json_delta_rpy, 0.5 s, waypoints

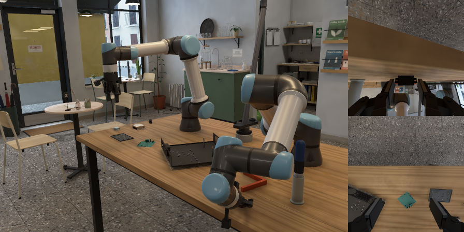R 673 -354 300, 0 0 -100, 0 -100 0, 85. L 650 485 26, -75 -33 -57, 40 -92 0, 46. Camera 1423 1109 567, -61 -76 -22, -78 63 -3

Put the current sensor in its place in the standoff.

{"right": {"position": {"x": 0.0, "y": 0.1, "z": 0.1}}, "left": {"position": {"x": -1.0, "y": -0.8, "z": -0.7}, "rotation": {"roll": 0.0, "pitch": -0.1, "yaw": 0.0}, "grip": 0.22}}
